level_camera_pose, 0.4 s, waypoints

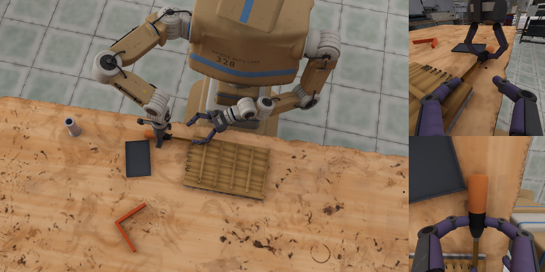R -127 1726 676, 1 100 0, 19 0 98, 22, tips 0 -20 130, 0 19 131. L -9 1709 689, -89 35 -29, -31 0 95, 60, tips 0 38 146, 0 -38 146. Base. Camera 1742, 2 93 37, 100 -2 0
R468932419501600500519500598022t500500500i500500500 L498927422411535471469500595060t500500500i500500500 B500500500

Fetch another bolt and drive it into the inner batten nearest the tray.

R468931419502600500519500598008t500510495i500484491 L498928422411535472470500595058t500499500i500501501
